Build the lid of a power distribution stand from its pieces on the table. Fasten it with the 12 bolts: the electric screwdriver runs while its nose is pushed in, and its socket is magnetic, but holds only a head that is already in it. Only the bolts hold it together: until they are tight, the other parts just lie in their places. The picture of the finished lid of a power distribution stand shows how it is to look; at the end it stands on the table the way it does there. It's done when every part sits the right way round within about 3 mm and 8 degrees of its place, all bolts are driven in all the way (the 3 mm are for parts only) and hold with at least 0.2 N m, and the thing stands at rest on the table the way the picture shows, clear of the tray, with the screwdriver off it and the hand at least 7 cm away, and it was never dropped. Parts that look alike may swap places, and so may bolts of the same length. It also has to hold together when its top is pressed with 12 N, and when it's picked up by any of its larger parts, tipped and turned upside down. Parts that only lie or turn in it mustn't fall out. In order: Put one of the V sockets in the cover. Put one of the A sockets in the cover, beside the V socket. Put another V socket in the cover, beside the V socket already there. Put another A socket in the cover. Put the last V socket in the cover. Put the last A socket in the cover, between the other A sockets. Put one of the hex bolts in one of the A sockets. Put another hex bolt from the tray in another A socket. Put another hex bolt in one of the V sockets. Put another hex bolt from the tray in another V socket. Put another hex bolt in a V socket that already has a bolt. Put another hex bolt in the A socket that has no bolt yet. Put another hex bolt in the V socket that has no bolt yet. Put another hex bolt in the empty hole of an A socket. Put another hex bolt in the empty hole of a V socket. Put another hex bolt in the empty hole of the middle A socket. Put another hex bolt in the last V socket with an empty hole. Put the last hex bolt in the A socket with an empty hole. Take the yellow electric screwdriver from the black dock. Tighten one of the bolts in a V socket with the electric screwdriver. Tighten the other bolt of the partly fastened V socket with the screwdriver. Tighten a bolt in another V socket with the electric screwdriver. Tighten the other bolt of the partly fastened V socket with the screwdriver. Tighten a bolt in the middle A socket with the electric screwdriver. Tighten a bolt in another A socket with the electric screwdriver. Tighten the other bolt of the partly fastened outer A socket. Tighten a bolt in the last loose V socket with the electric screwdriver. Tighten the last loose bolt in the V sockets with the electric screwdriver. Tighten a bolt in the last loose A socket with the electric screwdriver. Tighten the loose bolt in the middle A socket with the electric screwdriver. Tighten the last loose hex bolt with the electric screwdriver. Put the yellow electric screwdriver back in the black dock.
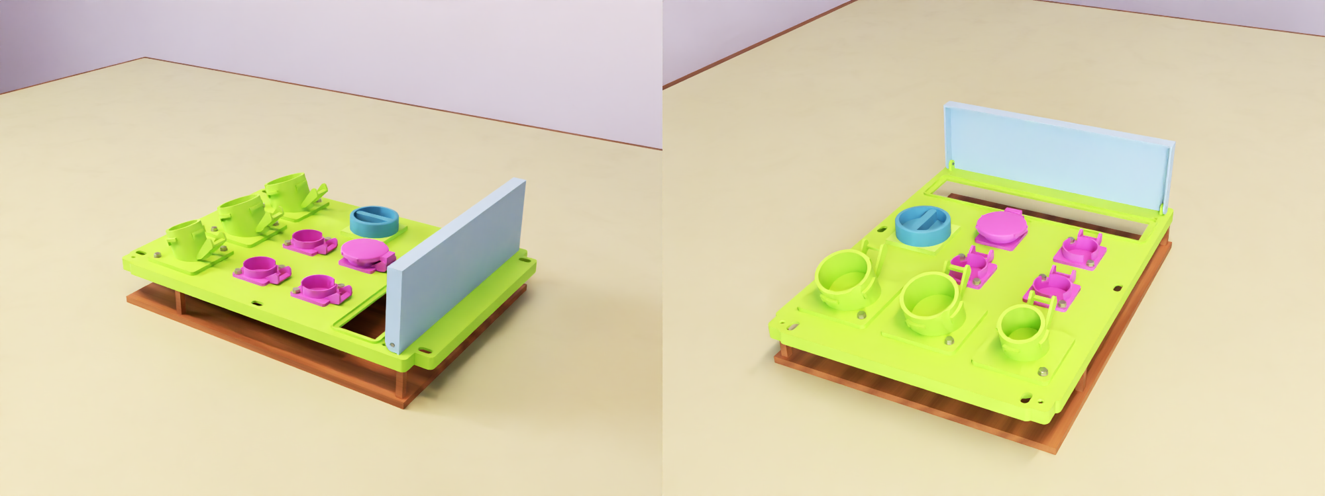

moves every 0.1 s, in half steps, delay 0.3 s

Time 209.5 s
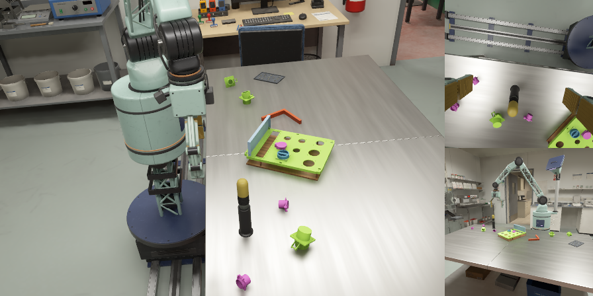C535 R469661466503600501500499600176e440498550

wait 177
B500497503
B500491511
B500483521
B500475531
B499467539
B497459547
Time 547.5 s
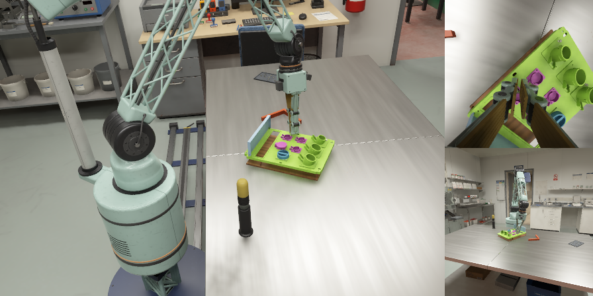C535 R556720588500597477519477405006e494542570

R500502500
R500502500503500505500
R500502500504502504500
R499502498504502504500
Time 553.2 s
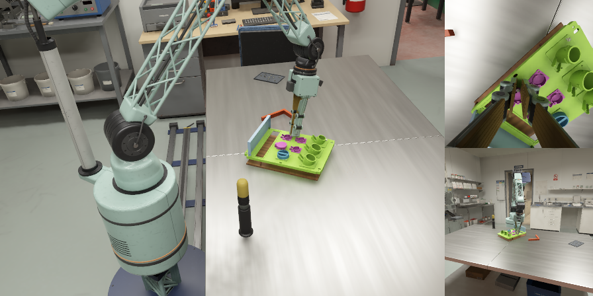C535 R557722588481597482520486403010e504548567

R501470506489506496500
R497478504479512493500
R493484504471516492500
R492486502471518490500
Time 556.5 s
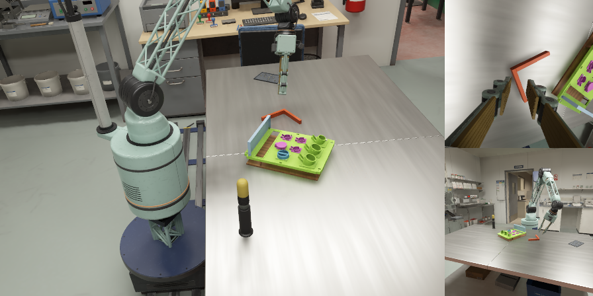C535 R553712664485589457498456410034e496549655

B560543500
B560542500
B557539500
B555538499
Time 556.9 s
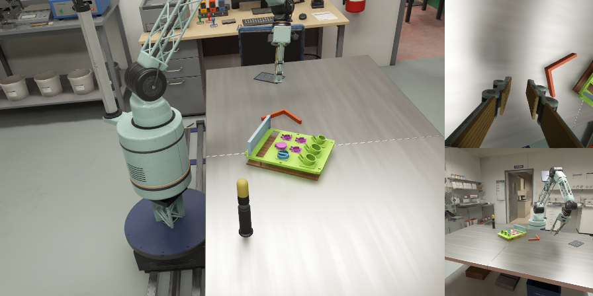C535 R552712696485589456498456410034e495549687

B551536500
B548534500
B544531500
B540528499
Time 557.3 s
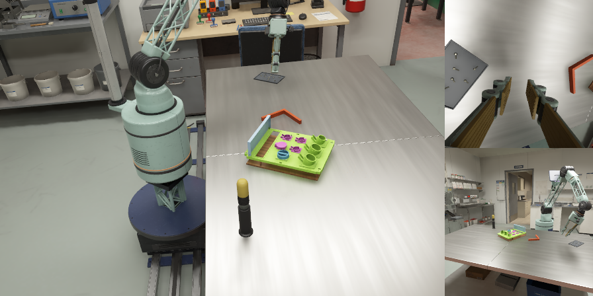C535 R551712725485589456498456410034e494549716

B535525500
B531521500
B526518500
B520515500
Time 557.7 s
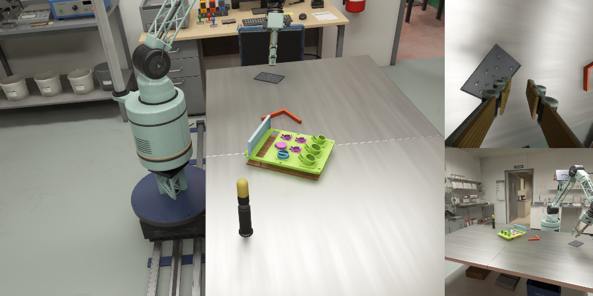C535 R550712748485589456498456410034e493549739

B515510500
B510506500
hold
hold
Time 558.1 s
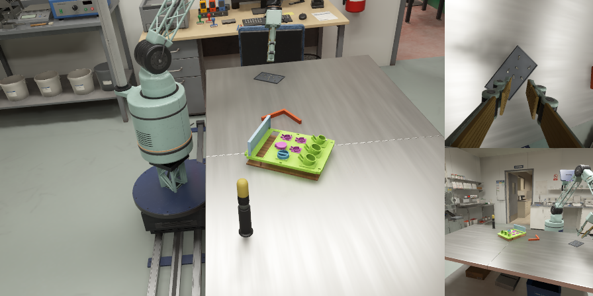C535 R550712762485589456498456410034e492549753

hold
hold
hold
hold
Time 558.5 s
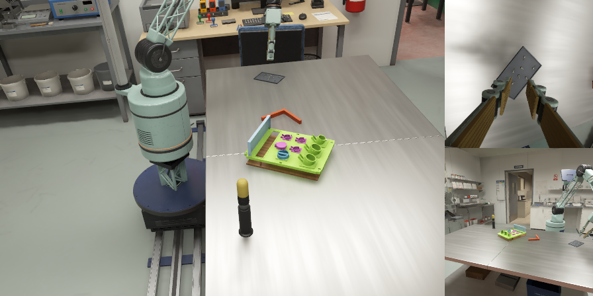C535 R550712765485589456498456410034e492549756

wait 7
R497502499500500496500
R494504501501502488500
R489506501500504482500
R489508501501504475500
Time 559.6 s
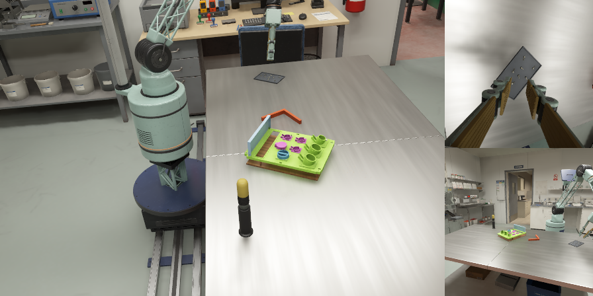C535 R550712765485589457498456410034e492549755

R489510501501506470500
R487506502501506466500
R489506501501506466500
R489506501501506466500
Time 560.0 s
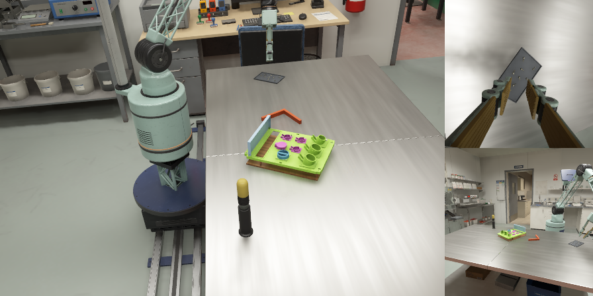C535 R548714765494590457491457410034e488546756

R491506500501506466500
R487506502501506466500
R487508502499506467500
R489508501500506469500
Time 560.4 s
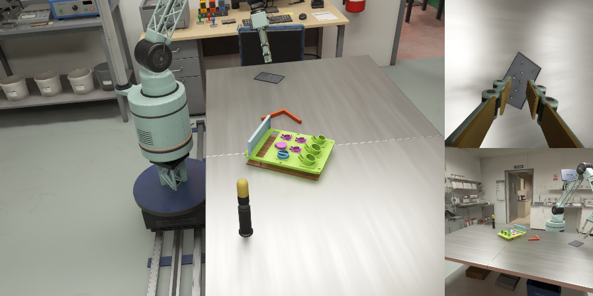C535 R546715765513589457476461411034e479542758

R491506500500506469500
R491504500499506467500
R490508503499506467500
R492508502499508467500
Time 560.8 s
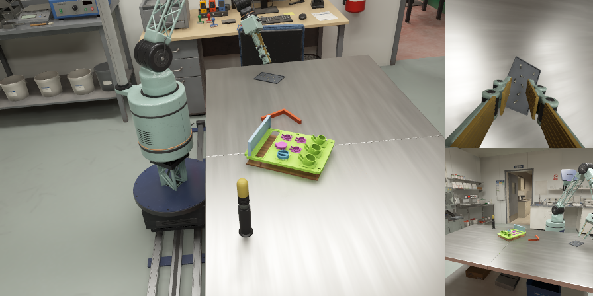C535 R544716765532584456464468412034e474541763

R491508500500508464500
R491512500500508464500
R492512502500506464500
R493514499499506467500
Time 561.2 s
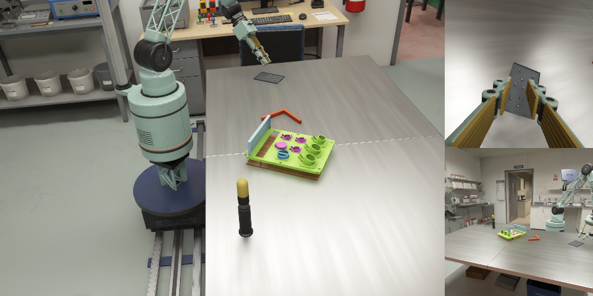C535 R542717765549575455453479414034e471545772

R491514500497506468500
R494514501498508470500
R498512501499506476500
R499514498498504483500
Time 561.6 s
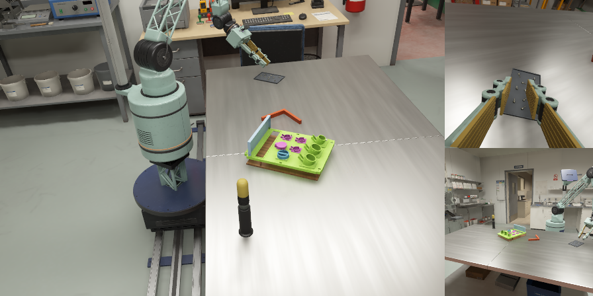C535 R541719765563561453445492417034e470554786

R498518496
R497520499
hold
R501504502500500500500
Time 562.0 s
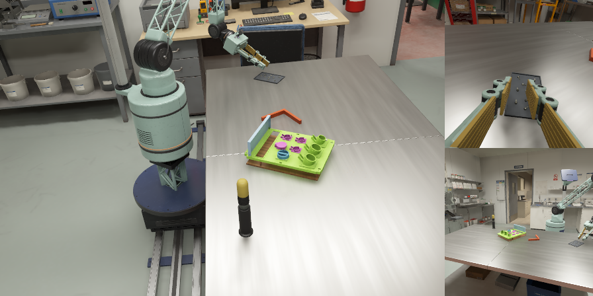C535 R540721765571550450441502419034e471565798

R500500500
hold
hold
hold
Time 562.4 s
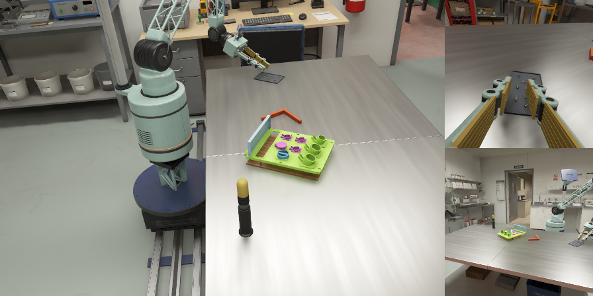C535 R540724764572548449441502419034e472568801

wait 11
R500500500500500500477
R500508500
R503518501
R503524501
R502522499
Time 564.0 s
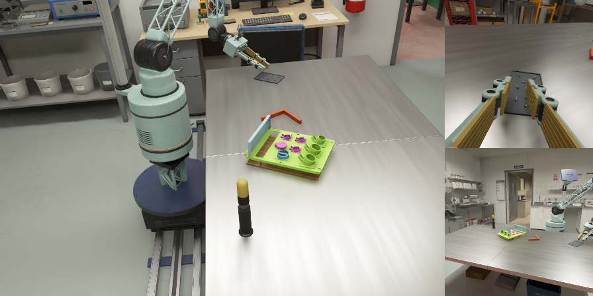C535 R539724764571549450441502419034e472568801

R500518500
R500512500
R500508500
R501506502
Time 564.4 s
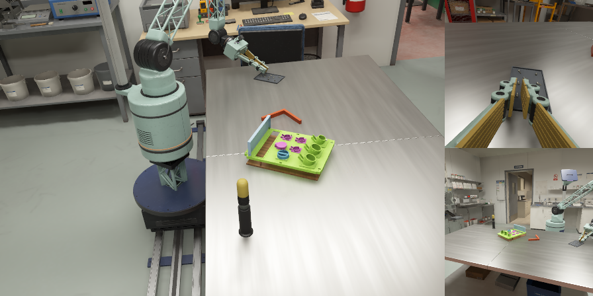C535 R540728764571548449441502419011e474572803

R501506502
R498506501
R498506501
R500504500
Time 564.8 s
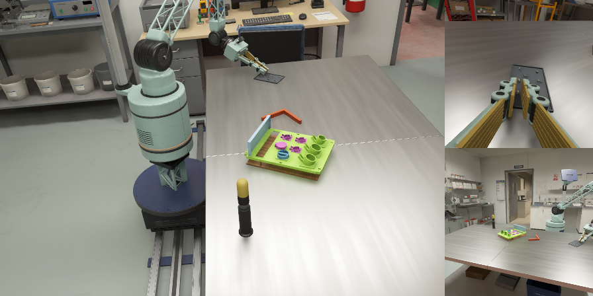C535 R540730765571548449441502419011e475574804

hold
hold
hold
hold
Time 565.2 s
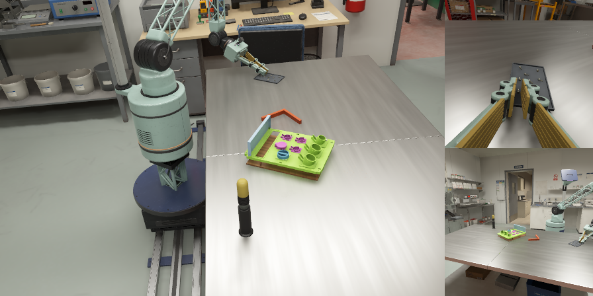C535 R540731765571548449441502419011e475576805

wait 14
R498500501
hold
hold
hold
hold
hold
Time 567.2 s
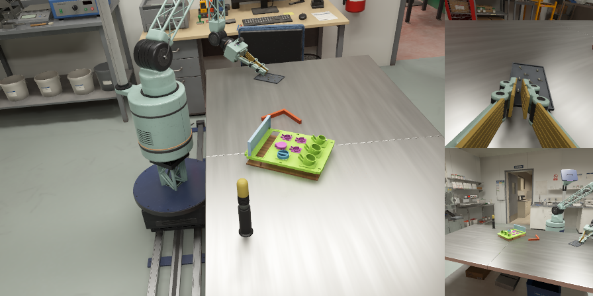C535 R540731765571549450441502419011e475575805

hold
hold
hold
hold
R500500500500500500489
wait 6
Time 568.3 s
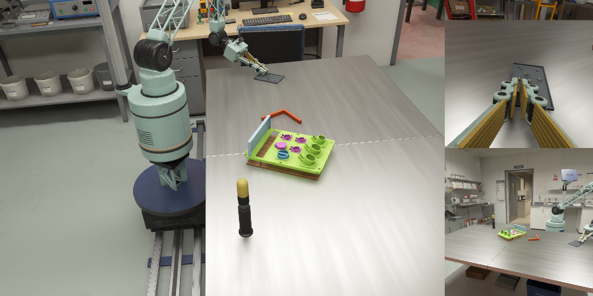C535 R540731765571549450441502419006e475575805

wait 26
R500498500
R500494500
R500486500
R500480500
R504474480498506501500
R511472454497512504500
R520474423496520509500
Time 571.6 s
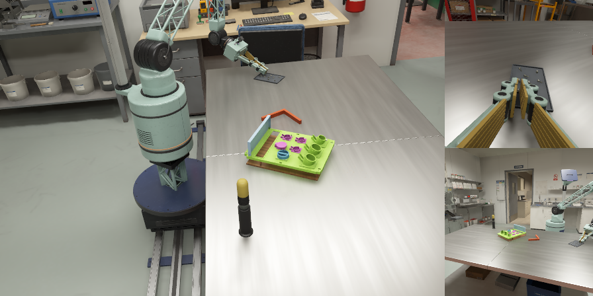C535 R540729765571549450441502419006e475574804

R524480403494524514500
R525486394495528516500
R522486391495530516500
R520488392497530517500
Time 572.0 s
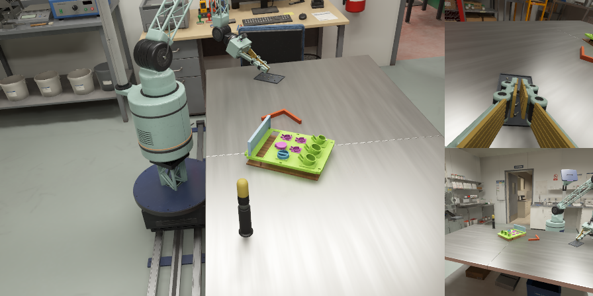C535 R542724753564550442434498425006e478568796

R520490392500530518500
R518490393504530521500
R518492393506530521500
R515490395508528521500
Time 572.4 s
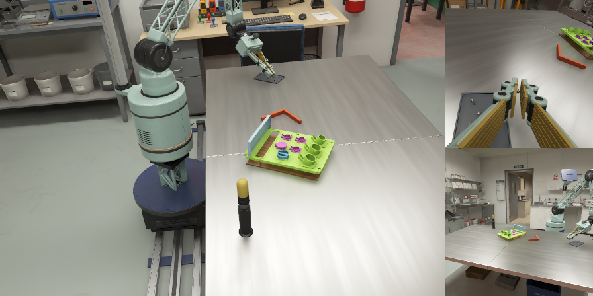C535 R547722731544556430421487440006e490561778

R514492397512528519500
R510490399513528518500
R510490399518526518500
R510488399519524515500
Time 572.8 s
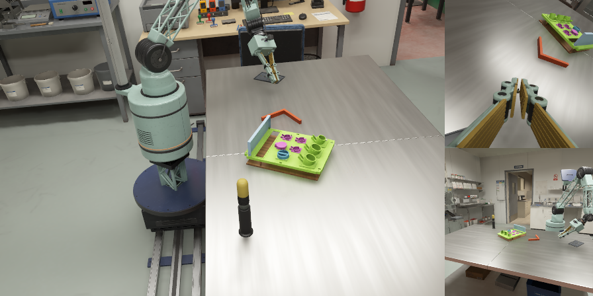C535 R551720708519565426413476457006e500555756

R511488401521524514500
R510492403521522512500
R507492405522520509500
R504492404522516505500
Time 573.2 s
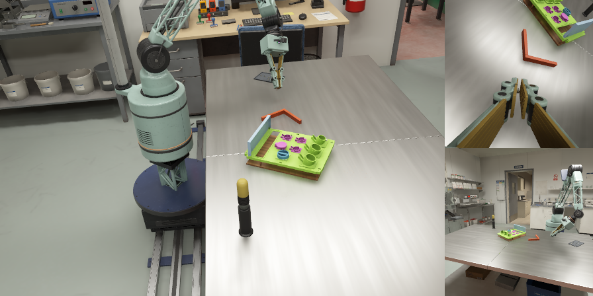C535 R552718686496575434409470470006e505550732

R504492404524514504500
R504490404525514501500
R505490402524514499500
R505490402525514496500
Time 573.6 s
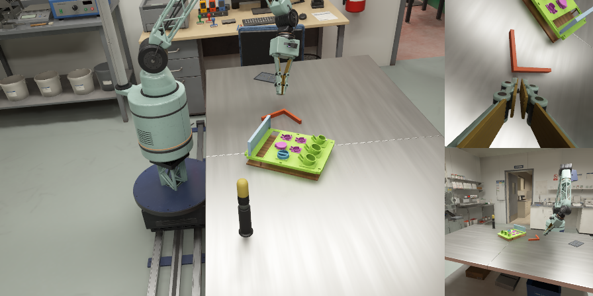C535 R554717666483585450408468478006e506545708

R504492400524512495500
R505492397523510493500
R504494395521508489500
R501494394521508488500
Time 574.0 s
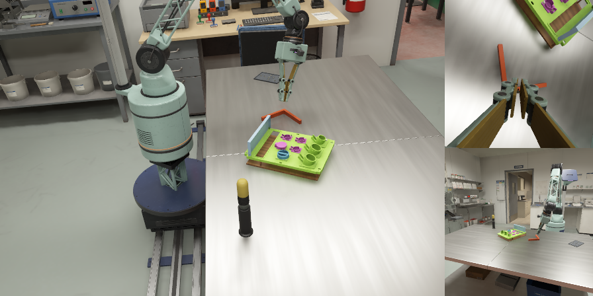C535 R555715646478593469406472482006e502542686

R499494394517508485500
R502494392516506483500
R502494392513504482500
R499494391512504483500
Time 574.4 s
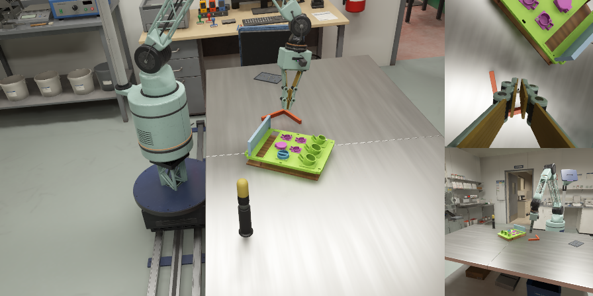C535 R555714624483598487403481484006e496541666

R497494390507504483500
R494492389505504482500
R491492388502504481500
R490494389502504481500
